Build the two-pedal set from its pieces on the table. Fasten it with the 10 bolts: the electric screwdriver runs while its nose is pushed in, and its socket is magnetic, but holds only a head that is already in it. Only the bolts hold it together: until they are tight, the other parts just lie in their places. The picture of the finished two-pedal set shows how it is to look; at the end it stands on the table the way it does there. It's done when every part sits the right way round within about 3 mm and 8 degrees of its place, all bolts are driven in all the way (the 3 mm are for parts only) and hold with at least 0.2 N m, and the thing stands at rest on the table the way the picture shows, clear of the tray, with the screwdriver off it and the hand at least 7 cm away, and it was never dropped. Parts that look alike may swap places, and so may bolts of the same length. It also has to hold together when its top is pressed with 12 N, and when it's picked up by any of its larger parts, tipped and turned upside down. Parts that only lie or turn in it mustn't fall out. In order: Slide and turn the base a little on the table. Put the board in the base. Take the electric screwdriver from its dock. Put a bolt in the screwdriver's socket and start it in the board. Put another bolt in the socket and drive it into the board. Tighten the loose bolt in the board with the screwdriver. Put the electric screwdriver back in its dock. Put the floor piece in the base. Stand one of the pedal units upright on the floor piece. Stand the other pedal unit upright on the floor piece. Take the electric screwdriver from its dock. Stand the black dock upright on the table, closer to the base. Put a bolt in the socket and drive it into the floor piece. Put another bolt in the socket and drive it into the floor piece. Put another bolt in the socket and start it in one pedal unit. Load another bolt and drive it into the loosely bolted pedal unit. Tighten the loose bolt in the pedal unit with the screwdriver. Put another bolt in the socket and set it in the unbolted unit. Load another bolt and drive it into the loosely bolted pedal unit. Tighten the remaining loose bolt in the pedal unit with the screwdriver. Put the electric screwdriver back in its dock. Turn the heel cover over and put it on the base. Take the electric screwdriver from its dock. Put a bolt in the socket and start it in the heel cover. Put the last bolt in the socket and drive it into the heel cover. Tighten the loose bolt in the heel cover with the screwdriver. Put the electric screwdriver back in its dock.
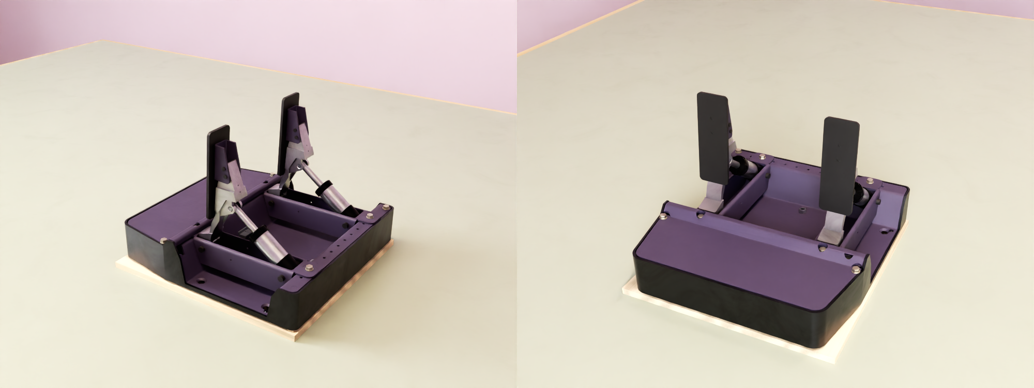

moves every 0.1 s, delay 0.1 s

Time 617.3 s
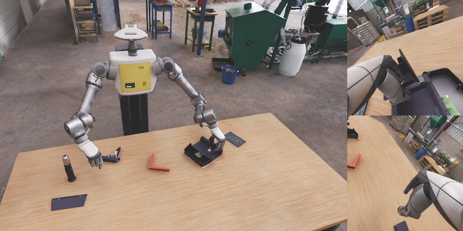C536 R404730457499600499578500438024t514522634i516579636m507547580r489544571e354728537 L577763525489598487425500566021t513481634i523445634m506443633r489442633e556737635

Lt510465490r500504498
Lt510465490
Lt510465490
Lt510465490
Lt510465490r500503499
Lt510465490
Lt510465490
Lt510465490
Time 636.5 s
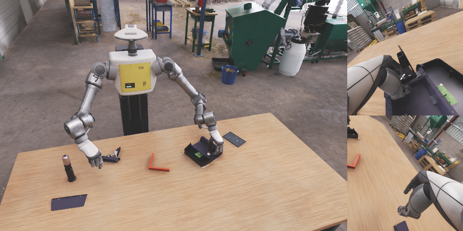C536 R404730457499600499578500438024t514522634i516579636m507547580r489544571e354728537 L574770527486598487435501576016t516465634i525433635m506433635r489435631e557738640

Lt501468486
Lt501468486
Lt501468486
Lt501468486
Lt501468486
Lt501468486i498519492
Lt501468486
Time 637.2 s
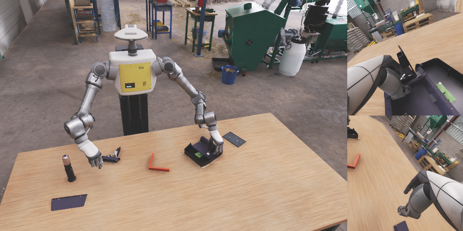C536 R404730457499600499578500438024t514522634i516579636m507547580r489544571e354728537 L574770527485598486437501578016t516465634i525433635m506433635r489435631e557738642

Lt501468486
Lt501468486m500509497
Lt501468486
Lt501468486
Lt500468486
Lt500468486
Lt500468486
Lt500468486
Lt500468486
Lt500468486
Lt500468486
Lt500468486
Lt500468486
Lt500468486
Lt500468486
Lt500468486
L500498500501499500500t500468486
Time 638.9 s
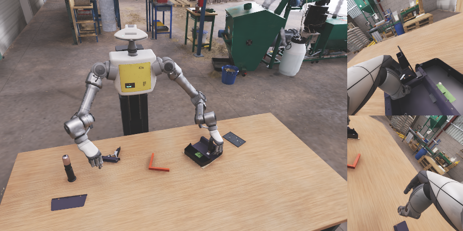C536 R404730457499600499578500438024t514522634i516579636m507547580r489544571e354728537 L574770527485598486437501578016t516465634i525433635m506433635r489434631e557738642

Lt500468486
Lt500468486
Lt500468486
Lt500468486
Lt500468486
Lt500468486
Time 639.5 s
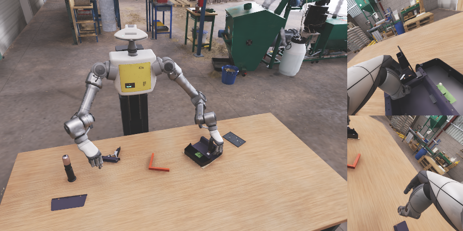C536 R404730457499600499578500438024t514522634i516579636m507547580r489544571e354728537 L574770527485598487437501577016t516465634i525433635m506433635r489434631e557737641

Lt500468486
L499499501t499468486
L499500502t499468486
L499501502t499468486
L499501501t499468486
L499501501t499478492i498512496m500506498r500503499
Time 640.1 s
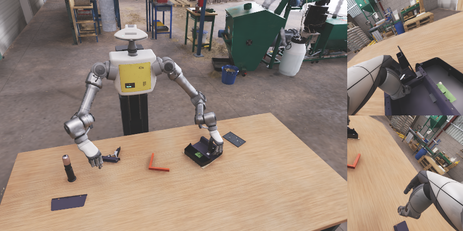C536 R404730457499600499578500438024t514522634i516579636m507547580r489544571e354728537 L574771527485598487436501577016t516465634i525433635m506433635r489434631e557738641

Lt500495498i500503499m500501499r500501500
Lt500501500i500499500m500499500r500499500
hold
Li500499500m500499500r500499500
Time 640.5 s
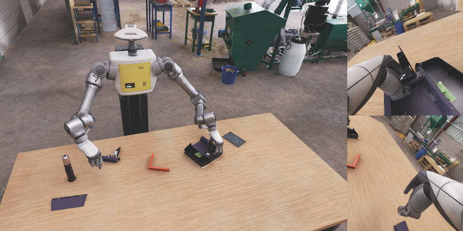C536 R404730457499600499578500438024t514522634i516579636m507547580r489544571e354728537 L574771527485598487437501577020t516468634i525431635m506431635r489433631e556738641

Lt500500499m500499500r500499500
Lt500503500i500497500m500496500r500496500
Lt499508500i500492500m500493500r500491500
L499499500t498510500i500490500m500491500r500489500
Lt499507500i500494500m500494500
hold
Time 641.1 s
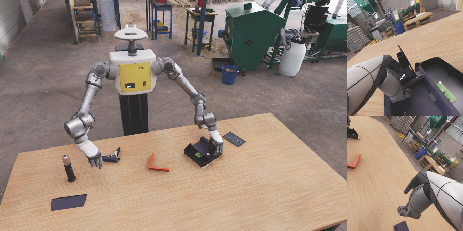C536 R404730457499600499578500438024t514522634i516579636m507547580r489544571e354728537 L574771527485598487437501577035t514475634i525423635m506424635r489424631e556738641

hold
hold
Lt500499500
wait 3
L500496501
L501493502
L502488502
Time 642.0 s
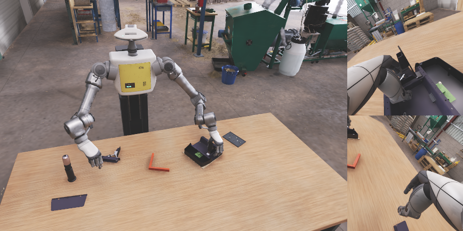C536 R404730457499600499578500438024t514522634i516579636m507547580r489544571e354728537 L574771527485598487437501577040t514477634i525421635m506421635r489421631e557737641

L502483503
L502477502
L501474502
L500472501
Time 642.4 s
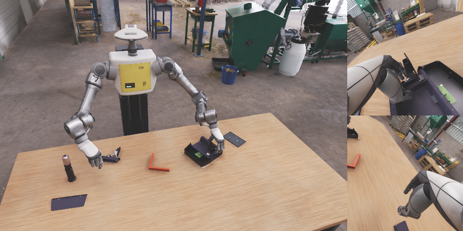C536 R404730457499600499578500438024t514522634i516579636m507547580r489544571e354728537 L575765528485598486436501577040t514477634i525421635m506421635r489421631e559736641

L499473501
L499478500
L499486500
hold
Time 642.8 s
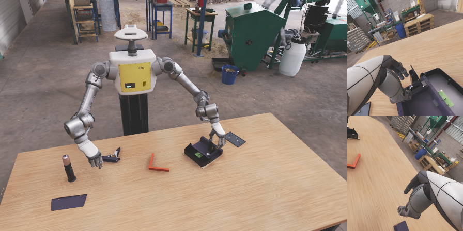C536 R404730457499600499578500438024t514522634i516579636m507547580r489544571e354728537 L575754528485598486436501577040t514477634i525421635m506421635r489421631e562732640

L500497501
hold
hold
hold
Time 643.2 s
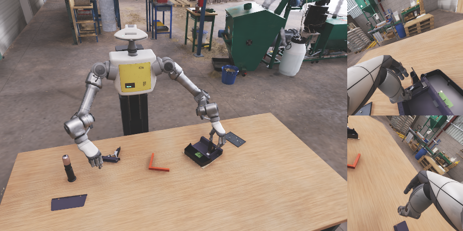C536 R404730457499600499578500438024t514522634i516579636m507547580r489544571e354728537 L575753528485598487437501577040t514477634i525421635m506421635r489421631e563732639

hold
hold
hold
hold
hold
hold
hold
hold
hold
hold
hold
hold
hold
hold
hold
hold
L499499501
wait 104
R500496501 L499495501
R500492502 L500488501
R500485502 L501478501
R499479501 L500468502
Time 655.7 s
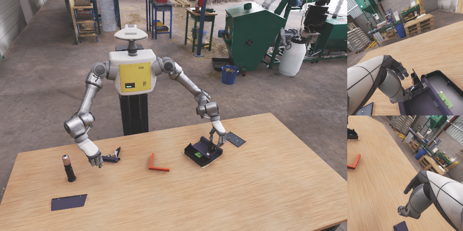C536 R404728457499600499578500438024t514522634i516579636m507547580r489544571e354728536 L575750528485598487436501577040t514477634i525421635m506421635r489421631e563731639

R499474501 L499462502e514482492
R499473501 L498460502
R499478501 L499466501
R499484500 L500477500
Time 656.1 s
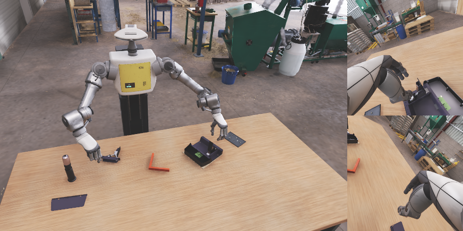C536 R404717457499600499578500438024t514522634i516579636m507547580r489544571e354723532 L575735528485598486436501577040t514477634i525421635m506421635r489421631e568724637

R499491500e498492495 L499488500
hold
R499499502 L499498501
hold
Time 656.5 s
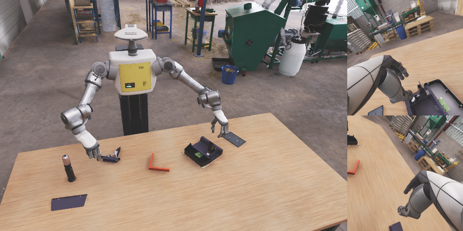C536 R404714457499600499578500438024t514522634i516579636m507547580r489544571e353720530 L575731528485598487437501577040t514477634i525421635m506421635r489421631e570722635

hold
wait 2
B499498500
B495491500
B488480500
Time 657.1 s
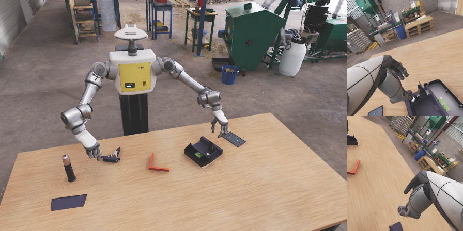C536 R404714457499600499578500438024t514522634i516579636m507547580r489544571e353720531 L575731528485598487437501577040t514477634i525421635m506421635r489421631e570722635

L496497501500500499500 B481467500
B476457500
B472450500
B470446500
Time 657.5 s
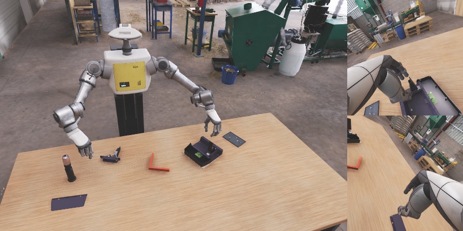C536 R390714461499600499578500438024t514522634i516579636m507547580r489544571e339720534 L561731531485598487437501577040t514477634i525421635m506421635r489421631e556722638

R501499500 B469446500
L501500501 B470448500
B473453500
B478461500
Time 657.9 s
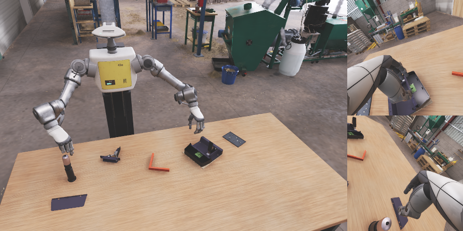C536 R364714466499600499578500438024t514522634i516579636m507547580r489544571e314720539 L536731537485598487437501577040t514477634i525421635m506421635r489421631e531722643

B484471500
B491483500
hold
hold
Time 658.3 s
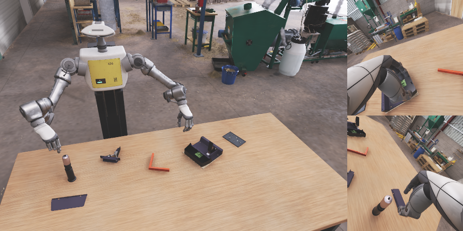C536 R349714469500600499578499438024t514522634i516579636m507547580r489544571e300720542 L521730540486598487437501577040t514477634i525421635m506421635r489421631e516722646

hold
hold
hold
hold
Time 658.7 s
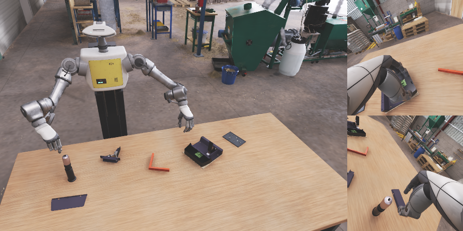C536 R351714469499600499578500438024t514522634i516579636m507547580r489544571e300720542 L522731540485598487437501577040t514477634i525421635m506421635r489421631e516722646

hold
hold
hold
hold
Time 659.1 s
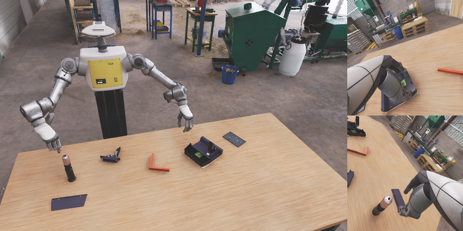C536 R350714469499600499578500438024t514522634i516579636m507547580r489544571e300720542 L521731540485598487437501577040t514477634i525421635m506421635r489421631e516722646

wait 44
Lt499503501i499497501m500503499
Lt498511502i497487502m499516489r499509497
Lt496522502i495479502m499526472r499526480
Lt496526499i495473499m500527457r500534458
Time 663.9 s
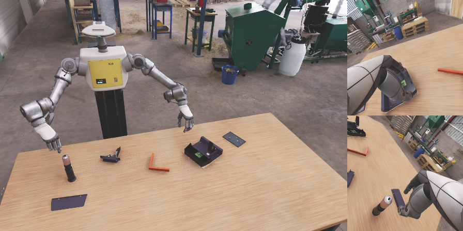C536 R350714469499600499578500438024t514522634i516579636m507547580r489544571e300720542 L521731540485598487437501577043t513481635i524416637m506427632r489423631e516722646

Lt497521497i494480497m501514461r501523448
Lr501509467
Lm501502493
Lm500500496r500500494
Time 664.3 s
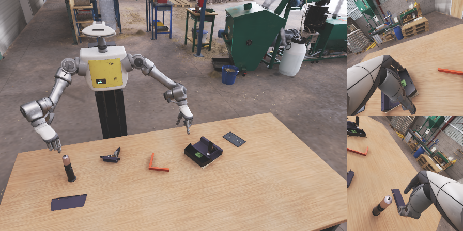C536 R350714469499600499578500438024t514522634i516579636m507547580r489544571e300720542 L521731540485598487437501577072t509509634i517389635m506453584r489457577e516722646

hold
Lm500499498r500499497
hold
L498499501
L495500501500502500500
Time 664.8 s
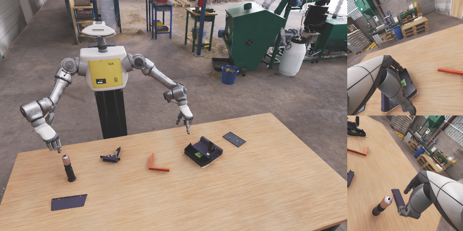C536 R350714469499600499578500438024t514522634i516579636m507547580r489544571e300720542 L521731540485598487437501577073t509510633i516390635m507453580r489457571e516722646

L491502500499506499500t501496501i500502501
L485504499499510498500t501492501i500506501
L479506499498513498500t502490500i500509500
L473507499498516499500t502490500i500510500
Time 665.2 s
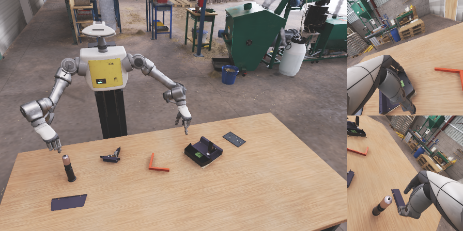C536 R350714469499600499578500438024t514522634i516579636m507547580r489544571e300720542 L517732539486598487445503583064t510504634i516395636m507453580r489457571e516723648

L470507499498518498500t502490500i500509500
L470507499498519498500t502490500i500510500
L469507499498519498500t502490500i500510500
L470507498498519499500t502490500i500510500
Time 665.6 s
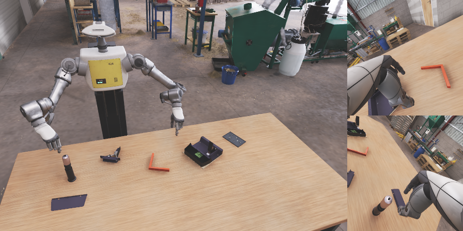C536 R350714469499600499578500438024t514522634i516579636m507547580r489544571e300720542 L505736539486598488469507595044t512491634i516408636m507453580r489457571e515724650

L470508497498519499500t502490500i500510500
L470508497498519498500t502491500i500510500
L469507497498519498500t501493500i500505500
L470507497498518498500t499502500i500503499
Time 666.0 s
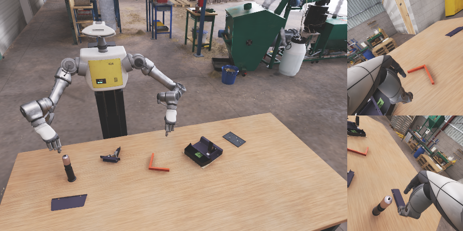C536 R350714469499600499578500438024t514522634i516579636m507547580r489544571e300720542 L494739538486598490492509599028t514480634i516419636m507453580r489457571e515724650

L470508498498519498500t500493499i501513498m500500498r500500498
L471508499498519498500t501482496i502523495m500500496r500500497
L471508499498519499500t502476494i503524493r500500497
L471508498499519499500t499505501i499489502m500500502r500500502
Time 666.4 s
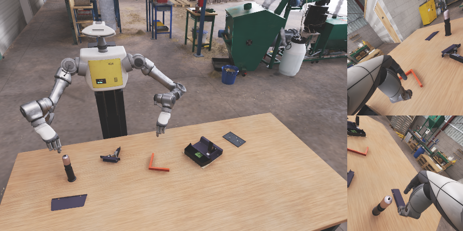C536 R350714469499600499578500438024t514522634i516579636m507547580r489544571e300720542 L480743537487599491523512597005t516467632i518438632m507453577r489456569e515723647

L471509498499519498500m500500502
L470508498499518498500m500500502
L470508498499518498500m500500501
L470507497499519498500
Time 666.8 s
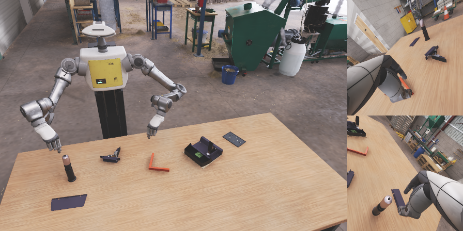C536 R350714469499600499578500438024t514522634i516579636m507547580r489544571e300720542 L469747537487599493546512588020t514475634i517424635m507453579r489457571e515723643

L470508497499519498500
L470507497499519498500
L470507498499519498500
L469507498499519498500
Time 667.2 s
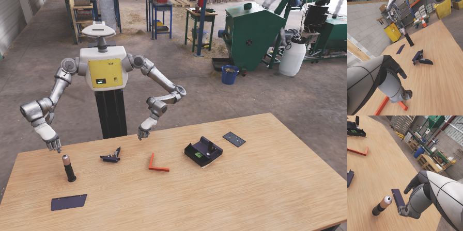C536 R350714469499600499578500438024t514522634i516579636m507547580r489544571e300720542 L455751536490599495571511569022t514476634i517423636m507453580r489456571e513722632

L468507498499519498500e490504473
L470507498499518498500
L470508498499518498500
L470507498500519497500
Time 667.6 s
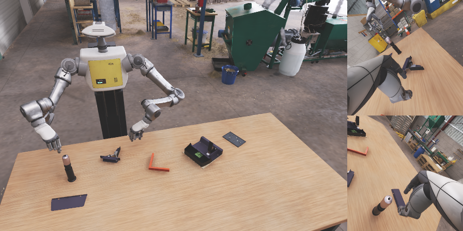C536 R350714469499600499578500438024t514522634i516579636m507547580r489544571e300720542 L442754535492600496588509547022t514476634i517423636m507453580r489456571e509723621

L470507499500519497500
L470507498500518498500
L471508498499518498500
L471507498499519497500
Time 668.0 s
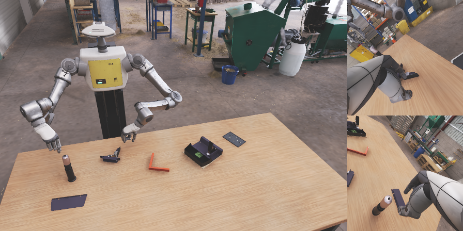C536 R350714469499600499578500438024t514522634i516579636m507547580r489544571e300720542 L431758534494600497597506525023t514476634i517423636m507453580r489456571e505722612

L471508499500519497500
L473510498500517497500
L477513499500514498500
L483516499499510498500
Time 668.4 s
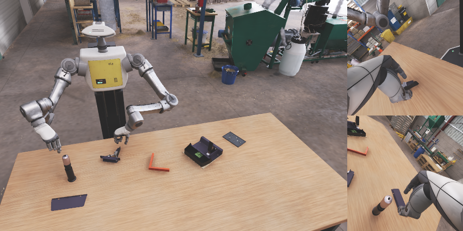C536 R350714469499600499578500438024t514522634i516579636m507547580r489544571e300720542 L419762533498600498600502498023t514476634i517423636m507453580r489456571e497722601

L490517499499506499500
L496514500
L499509501
L500504501500500500500
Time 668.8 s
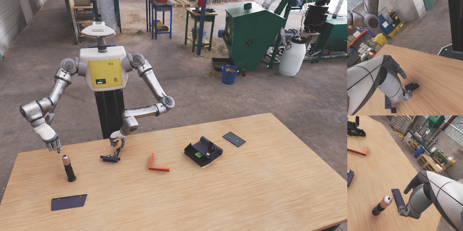C536 R350714469499600499578500438024t514522634i516579636m507547580r489544571e300720542 L414769533500600497599500488023t514476634i517423636m507453580r489456571e492723597

L501501501
hold
hold
hold
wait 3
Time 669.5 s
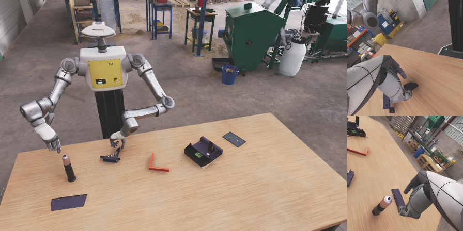C536 R350714469499600499578500438024t514522634i516579636m507547580r489544571e300720542 L414770533500600497599500488023t514476634i517423636m507453580r489456571e491724597

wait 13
L500501502
L500504502
L500508502
L500512501
L500511501
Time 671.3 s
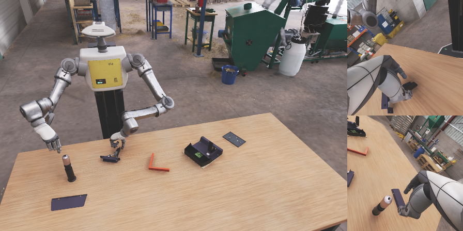C536 R350714469499600499578500438024t514522634i516579636m507547580r489544571e300720542 L414772533500600497599500488023t514476634i517423636m507453580r489456571e491725598

L500508502500500500500
L500504502
hold
L500500501
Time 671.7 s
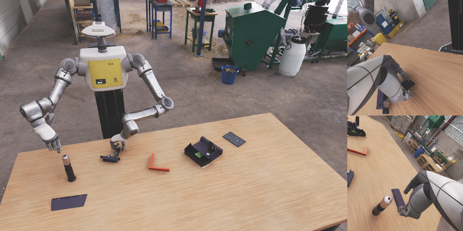C536 R350714469499600499578500438024t514522634i516579636m507547580r489544571e300720542 L414776533500600498599500488023t514476634i517423636m507453580r489456571e490726598

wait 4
Lt500498500i499502500
Lt501495500i500505500
Li500505500
Lt501496500i500506500
Lt501497500i500506500
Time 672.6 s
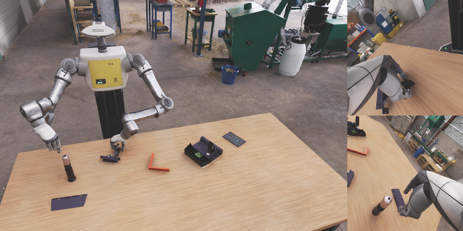C536 R350714469499600499578500438024t514522634i516579636m507547580r489544571e300720542 L414776533500600498599500488017t515472634i517426636m507453580r489456571e490726598

Lt500497501i500506500
Lt500497501i500506500
Lt501496500i501506500
Lt501494500i501506500
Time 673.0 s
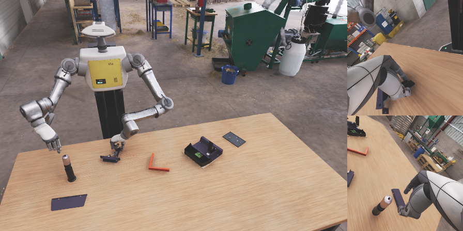C536 R350714469499600499578500438024t514522634i516579636m507547580r489544571e300720542 L414776533500600498599500488009t515468635i517434636m507453580r489456571e490726598

Lt501494500i501506500
Lt501495500i501506500
Lt500496498i500506498
Lt501488496i502513495m500500498r500500497
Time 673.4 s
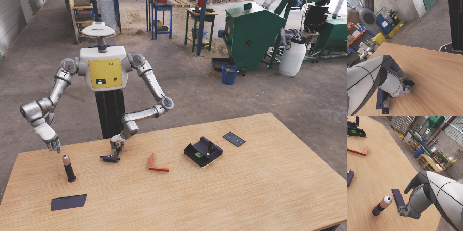C536 R350714469499600499578500438024t514522634i516579636m507547580r489544571e300720542 L414776533500600498599500488002t516464635i518439637m507453580r489456571e490726598

Lt502480493i503520491m500500496
Lt502477492i504520491r500500497
Lt503477492m500500497r500500497
Lt502477492m500500497r500500497
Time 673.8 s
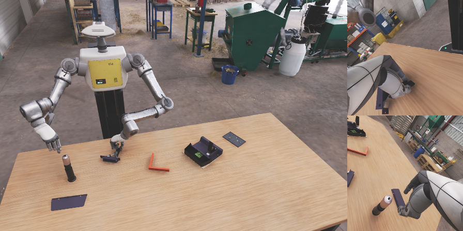C536 R350714469499600499578500438024t514522634i516579636m507547580r489544571e300720542 L414776533500600498599500488000t516464634i518442635m507453576r489456568e490726598

Lt502477492m500500497r500500497
Lt502478492m500500497r500499497
Lt503478492m500500497r500499497
Lt503478492m500500497r500499497
